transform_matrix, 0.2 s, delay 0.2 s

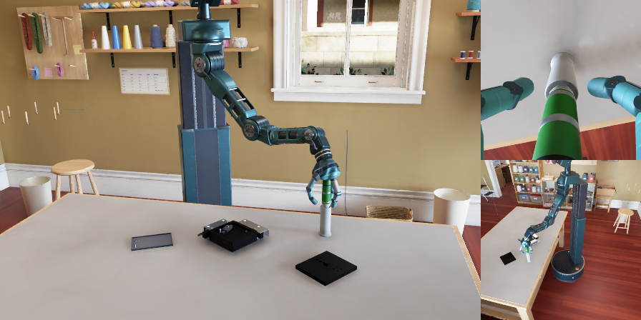R 564 317 897, 2 3 -100, -97 -22 -3, 63, tips 0 -40 152, 34 20 152, -34 20 152. Base. Camera 1959 -369 1548, -92 24 -30, 26 96 -3
matrix: 0.225 -0.974 0.021 0.564 -0.974 -0.225 0.025 0.317 -0.020 -0.026 -0.999 0.897; gripper: 0.063; thumb: 0.000 -0.040 0.152; index: 0.034 0.020 0.152; middle: -0.034 0.020 0.152
base: 0.000 0.000 0.000

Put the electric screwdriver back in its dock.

matrix: 0.225 -0.974 0.021 0.562 -0.974 -0.224 0.025 0.317 -0.020 -0.026 -0.999 0.930
